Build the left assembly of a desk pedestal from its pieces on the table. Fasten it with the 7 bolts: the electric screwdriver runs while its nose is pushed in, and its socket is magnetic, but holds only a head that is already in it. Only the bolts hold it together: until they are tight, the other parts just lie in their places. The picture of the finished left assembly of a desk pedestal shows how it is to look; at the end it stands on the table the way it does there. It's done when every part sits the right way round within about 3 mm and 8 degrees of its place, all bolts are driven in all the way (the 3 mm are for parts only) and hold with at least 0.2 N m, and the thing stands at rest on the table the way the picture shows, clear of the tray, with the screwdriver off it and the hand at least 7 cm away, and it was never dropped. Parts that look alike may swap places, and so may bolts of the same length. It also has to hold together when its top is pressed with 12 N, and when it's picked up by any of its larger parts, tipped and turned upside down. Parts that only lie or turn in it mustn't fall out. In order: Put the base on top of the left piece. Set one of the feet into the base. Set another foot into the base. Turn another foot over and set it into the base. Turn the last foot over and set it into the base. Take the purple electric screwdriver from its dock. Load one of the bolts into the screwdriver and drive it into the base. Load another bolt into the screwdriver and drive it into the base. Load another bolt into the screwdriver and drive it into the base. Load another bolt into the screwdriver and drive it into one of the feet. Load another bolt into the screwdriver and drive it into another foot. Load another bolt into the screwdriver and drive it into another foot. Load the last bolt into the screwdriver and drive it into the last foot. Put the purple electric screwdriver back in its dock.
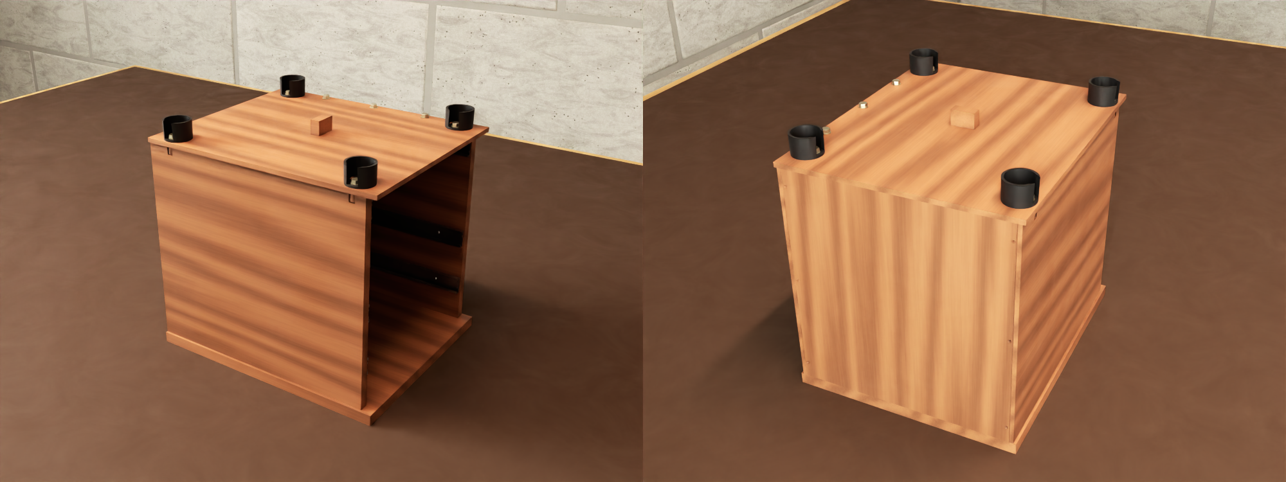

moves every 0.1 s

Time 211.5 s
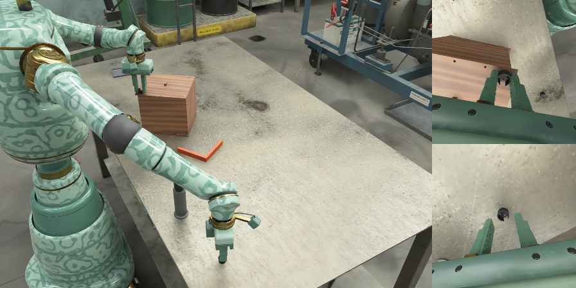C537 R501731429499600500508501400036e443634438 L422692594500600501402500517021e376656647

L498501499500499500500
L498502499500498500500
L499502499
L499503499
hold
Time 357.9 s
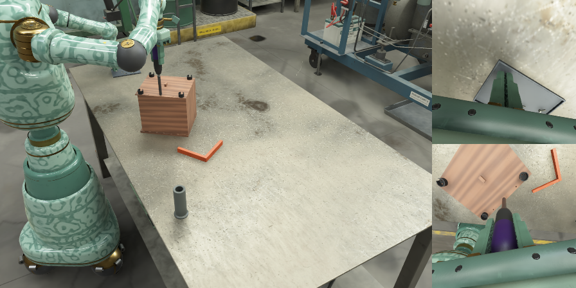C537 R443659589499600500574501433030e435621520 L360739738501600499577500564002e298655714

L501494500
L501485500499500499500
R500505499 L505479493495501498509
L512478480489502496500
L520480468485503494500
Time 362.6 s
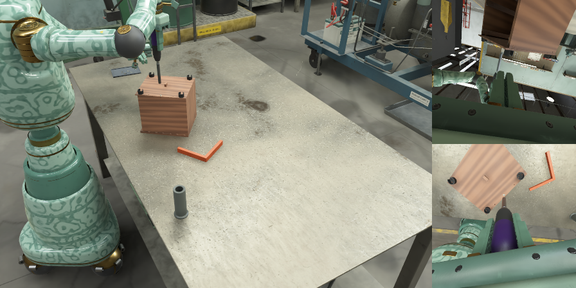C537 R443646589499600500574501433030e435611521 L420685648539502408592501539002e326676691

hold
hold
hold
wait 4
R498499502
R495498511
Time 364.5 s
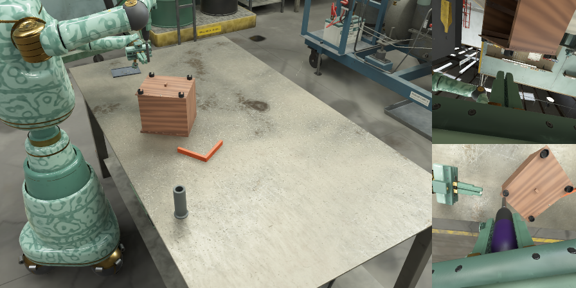C537 R426642635499600499574500433030e431605565 L420685648539502408592500539002e326677691

R482496545
R486498535
R490498523e487503523
R495499511
hold
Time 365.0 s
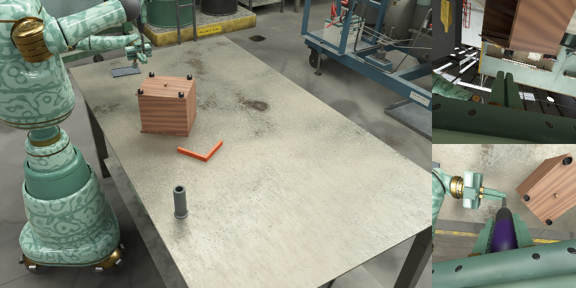C537 R420642650499600500574500433030e423605581 L419685648539502408592500539002e326677690

hold
hold
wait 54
L499498500
L500496502
L500495503
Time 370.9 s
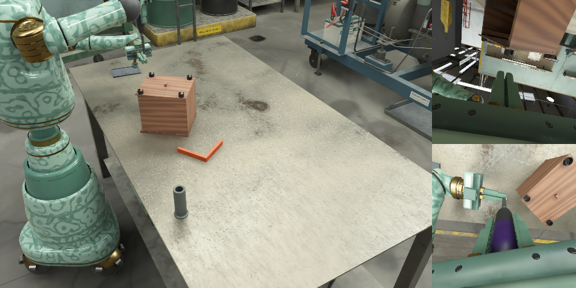C537 R420642650499600500574501433030e423605581 L419684648539502408592500539002e326676691

L500495503
L500495503
L499494502
L499494501
L499494500
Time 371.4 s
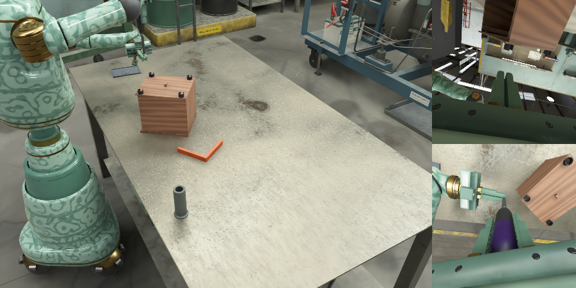C537 R420642650499600500574501433030e423605581 L420682649539502408592500539002e326675692

L500494500
L500494500
L499494500
L499494499
L499494499
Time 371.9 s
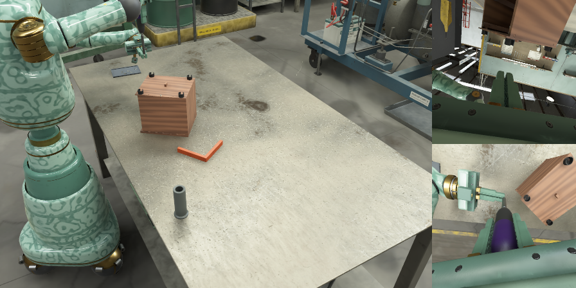C537 R420642650499600500574501433030e423605581 L420679650539503408592501539003e326675693

L499493499500500500509
L499492499
L500491500
L500491500
R499499499500500500500 L499501499
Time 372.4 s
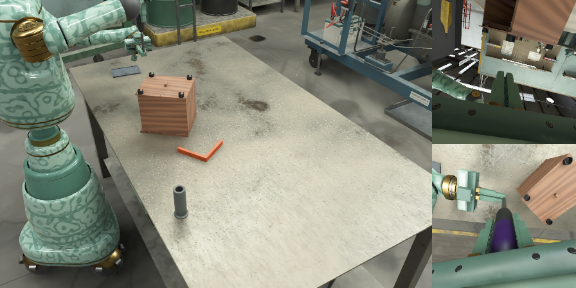C537 R419641650499600500574501433030e423604581 L419677650539504408592501539003e325674694

L499502499
hold
L500499500
hold
L500499499500500500500
hold
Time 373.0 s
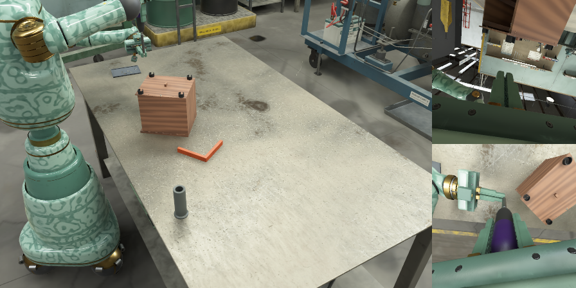C537 R419641650499600500574501433030e423604581 L419678649539503408592501539003e325674694

hold
L499499500500500500515
L500498500499500499510
R500499500 L499500500
R500493499 L496502506
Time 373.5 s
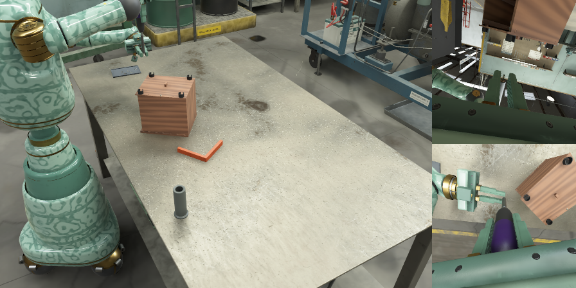C537 R419641650499600500574501433030e423604581 L420677650539502408592500539013e326674693

R500487498 L492504515501500500500
R502489488 L488510526508500499500
R505497476 L485518535517501497500
R507504465 L484524540524503496500
R507506459 L484527542527504495500
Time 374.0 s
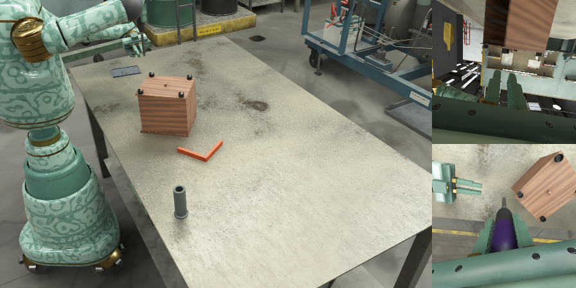C537 R421639642499600500574500433030e428602572 L413685664538519410592489537013e321670700

R507507458e518508460 L484529544528505495500
R506507458 L483530546528506496500
R506508459 L483529546528507497500
R507508458 L483527545528508497500
R507509458e508510460 L483527545527510498500
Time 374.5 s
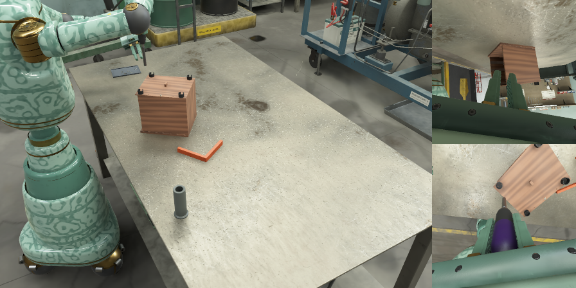C537 R425643621499600500574501433030e435606551 L405700687532558425594469515013e318662707

R507509459 L483526547527511499500
R507509460 L483526547526512500500
R507507459 L483525547526512500500
R506506462 L483526547526513501500
R505505467e498509468 L483526547526514503500
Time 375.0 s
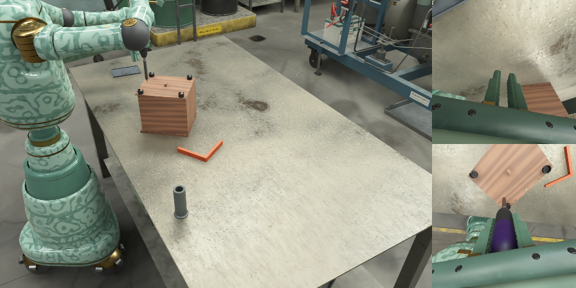C537 R429648600499600500574501433030e437611531 L396714712519587454593469480013e318658710

R504504475 L483527547525514504500
R503503482 L483527547524515505500
R501501489 L483524545523515505500
R500500495 L484522541521514506500
L489521528516510505500
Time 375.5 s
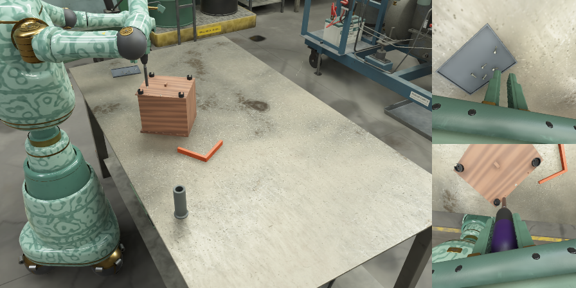C537 R430650592499600500574501433030e436613523 L387727736503599490585492447013e321658710

L496519514510506503500
L499513504505503501500
hold
L500500499501500500500
L500500499
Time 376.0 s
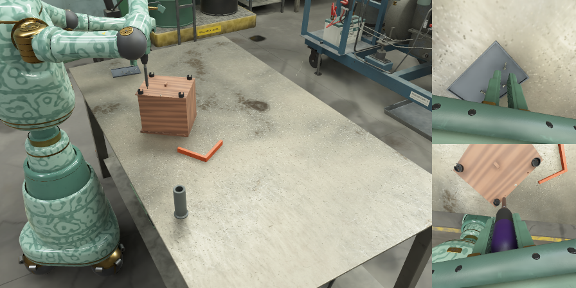C537 R430650592499600499574501433030e436613523 L386732740500600499582500442013e323659708

hold
hold
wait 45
L499500500
L499502500
R500500499 L499504500
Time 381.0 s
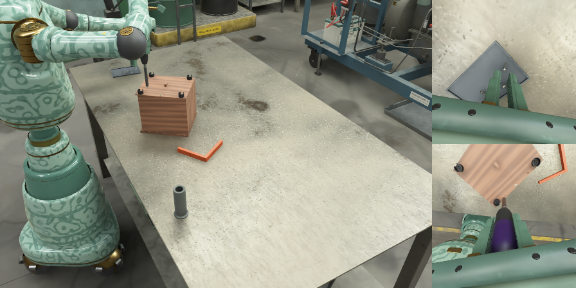C537 R431650592499600500574501433030e436613523 L386733740500600499582500442013e323660708

L500505500500499500500
R499501499 L500505500
R499500499500500499500 L500505499
R499500498 L499505499
R500500498 L499506500
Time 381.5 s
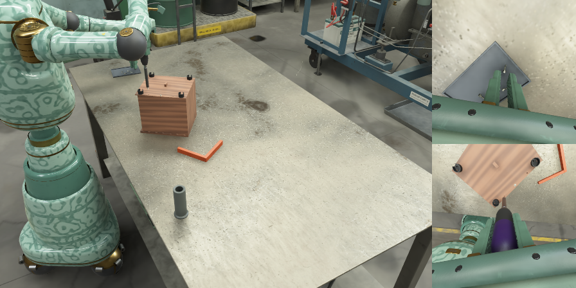C537 R431651592499600499574500433030e436614522 L386736739499600499582500443013e324661707

R499501499 L499506500
R499501499501500499500 L500505499
R499502499 L499504499
R499502499 L499502499
R499503498
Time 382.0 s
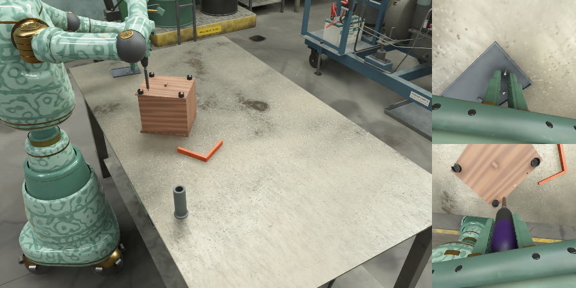C537 R430652591500600500574500433030e436615521 L385738739499600499582500443013e325661706

R500504498
R500504499
R500504499
R499505500
R499505500
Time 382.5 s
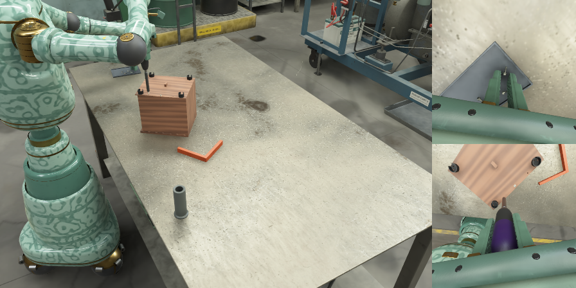C537 R431655591500600500574500433030e436617520 L386738739499600499582500443013e325661706

R500504500
R500504499
R500504499
R499499500
hold
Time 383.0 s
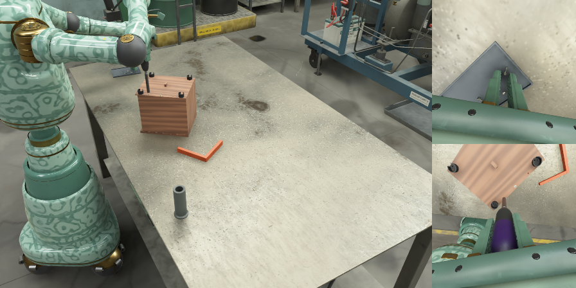C537 R431656591500600500574500433030e436618520 L385738739499600499582500443013e325661706

hold
hold
hold
hold
hold
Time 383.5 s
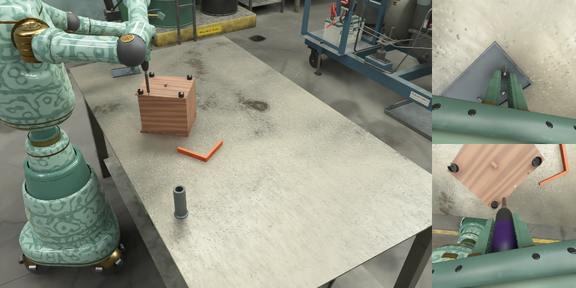C537 R431656591500600500574500433030e436617521 L386738739499600499582500443013e325661706

hold
hold
hold
hold
hold
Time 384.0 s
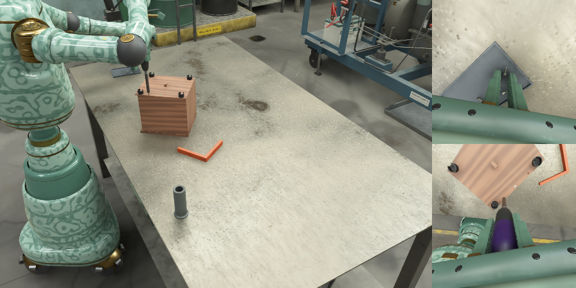C537 R431656591500600500574500433030e436617521 L386738739499600499582500443013e325661706

hold
hold
R499499500
hold
R498499500
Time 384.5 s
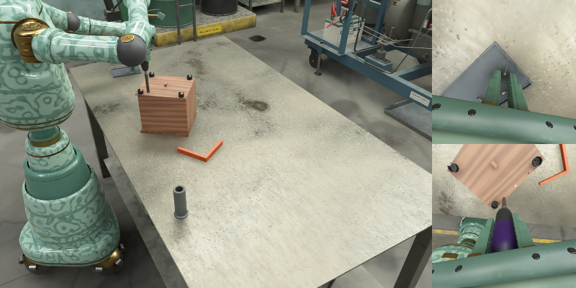C537 R430656591500600500574500433030e436617521 L386738739499600499582500443013e325661706

hold
R499500500
R500500499
R500500499
hold
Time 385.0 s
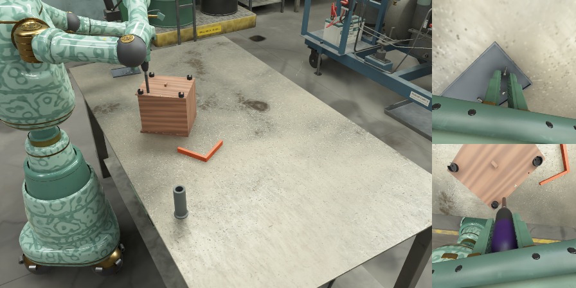C537 R430657591500600501574500433030e436618520 L386738739499600499582500443013e325661706

R500500500
hold
R500500500
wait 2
R499499500
hold
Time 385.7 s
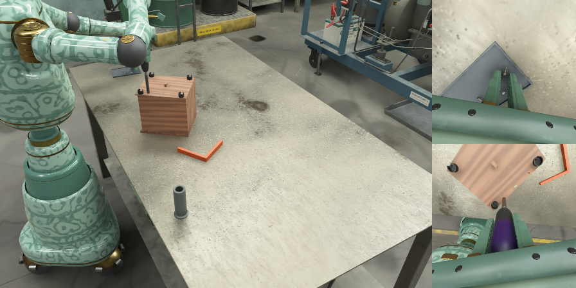C537 R430657591500600500574500433030e436618521 L386738739499600499582500443013e325661706

hold
Re497470493
hold
R500498499
hold
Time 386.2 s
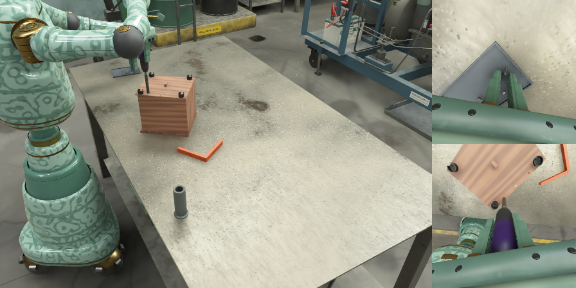C537 R430657591500600500574500433030e435611519 L385738739499600499582500443013e325661706

hold
hold
R499498500500500499500
hold
hold
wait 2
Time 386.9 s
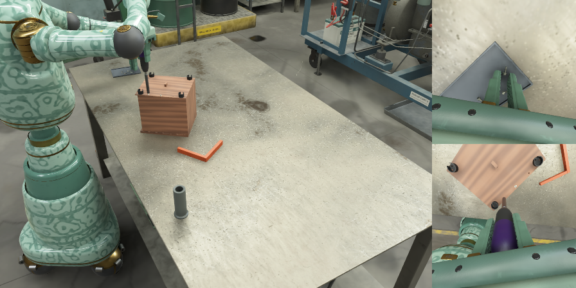C537 R430657591501600500574500433030e435611519 L386738739499600499582500443013e325661706

hold
R500500499 L500500500
R500502500 L500501500
R500503500 L500501500
R500503500 L500500500500500500497
R501505499
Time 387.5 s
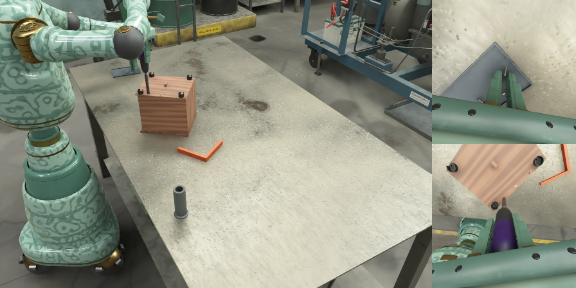C537 R430658591501600500574500433030e435611519 L386739739499600499582500443009e325661706

R501506499 L500500500500500500497
R501506499
hold
hold
hold
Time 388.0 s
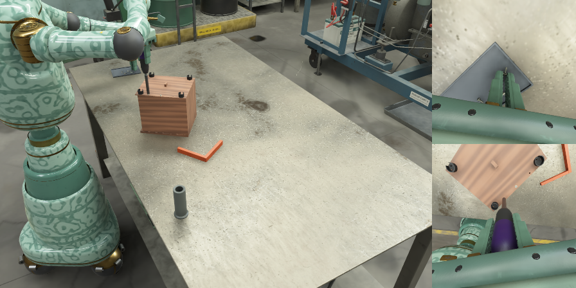C537 R430659591500600501574500433030e435612519 L385739739500600499582500443006e325661706

hold
R500504500
L498498500
L496494500
L492494501
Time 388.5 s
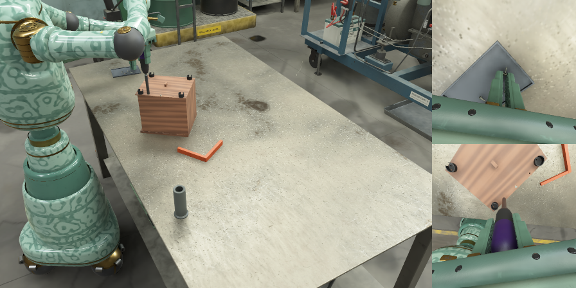C537 R430659591500600500574500433030e435612519 L384737739500600499582500443006e324661707

L488497502
L489502501
L494505501500500500507
L498505500
L500502499
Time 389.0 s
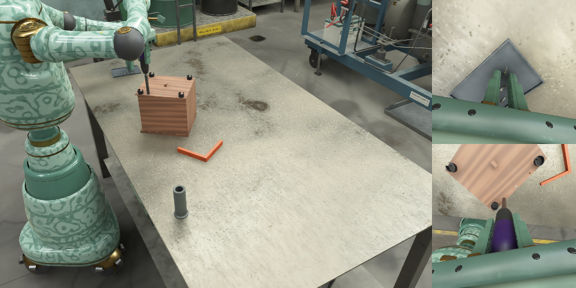C537 R430659591500600500574500433030e435612519 L381739740499600499582500443013e320662708

hold
hold
R500504500
hold
hold
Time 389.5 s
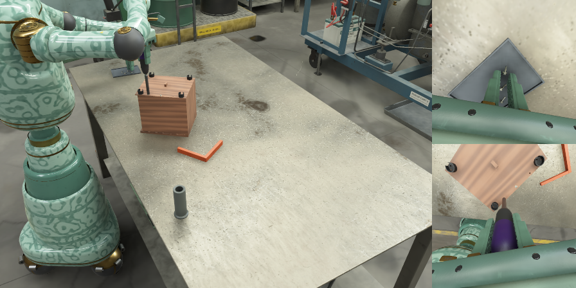C537 R430659591501600500574500433030e435612519 L381739740499600499582500443013e320662708

R500504500
L502500503
R501503499 L505499507
L507499509
L506498509
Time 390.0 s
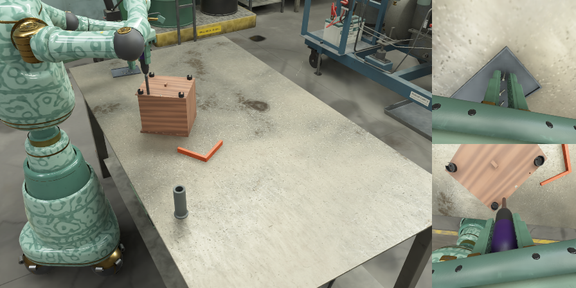C537 R430659591500600501574500433030e435612519 L383739743500600499582500443013e323661707

L504499506
R501504500
hold
R500504499
R500504499
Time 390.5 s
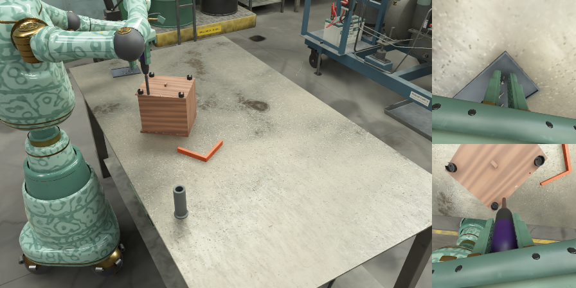C537 R430659591500600501574500433030e435612519 L383738744500600499582500443013e326661706

hold
hold
hold
hold
R500505499
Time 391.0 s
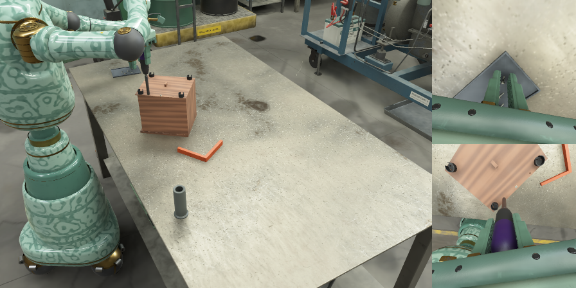C537 R430660591500600501574500433030e435612519 L383739744500600499582500443013e325661706

hold
hold
hold
hold
hold
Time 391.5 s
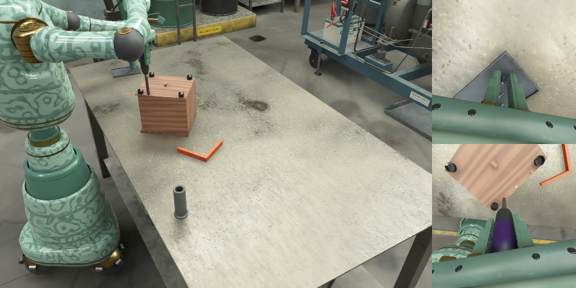C537 R430660591501600501574500433030e435612519 L383739744500600499582500443013e325661706

hold
hold
hold
hold
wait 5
R500487500
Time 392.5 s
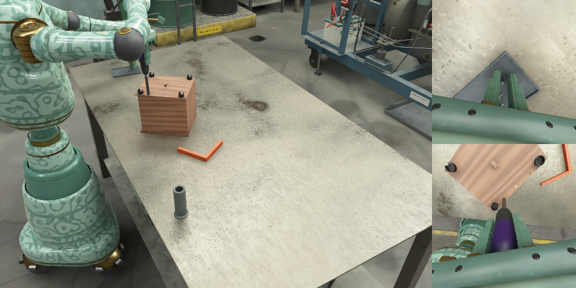C537 R430660591501600501574500433030e435612519 L383739744500600499582500443013e326661706

R499457500
R498448500
R497467500
R498490500
hold
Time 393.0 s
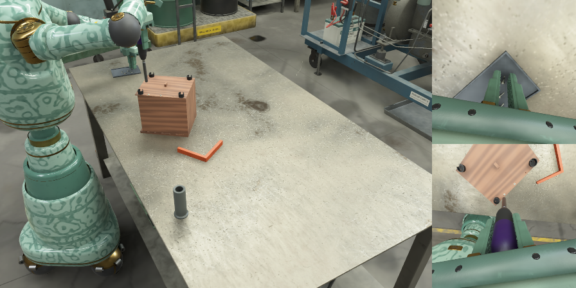C537 R430645591501600500574500433030e434602520 L383738744500600499582500443013e325661706

hold
hold
hold
hold
hold
hold
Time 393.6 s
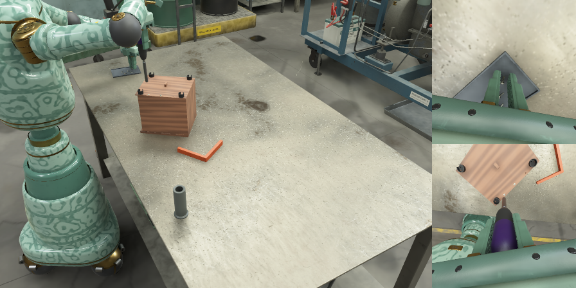C537 R430645591501600500574500433030e434602520 L383739744499600499582500443013e325661706

hold
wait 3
R499499502 L500500500
R499499508 L500501501
R498498516500501500500 L500502502
R496497524500502500500
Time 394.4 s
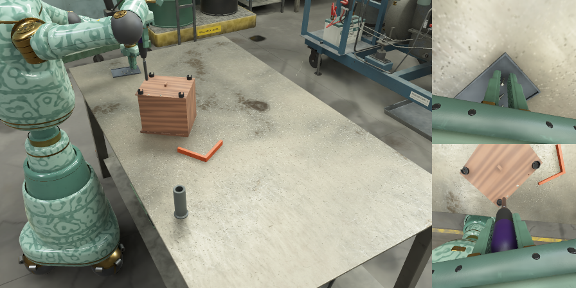C537 R430645596501600500573500432030e434601523 L384739744499600499582500443013e326661706

R495497531500503500500 L500500500500500500497
R494497535500503500500 L500499500500500500496
R494497538501503500500e502498537
R494497538501503500500 L499499500500500500497e499500501
R493497539501503500500
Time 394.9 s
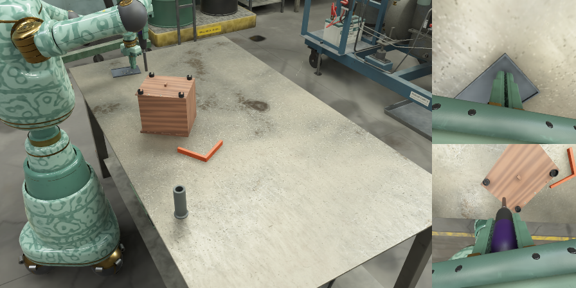C537 R427644614500600500570500428030e435599541 L384739744499600499582500443002e327660706

R493497539500503500500 L499500499500500500497
R492495540500503500500
R491496539501503500500 L500500500
R492496539501503500500 L500495499499499500509
R492497539501503500500 L500485499498499499500
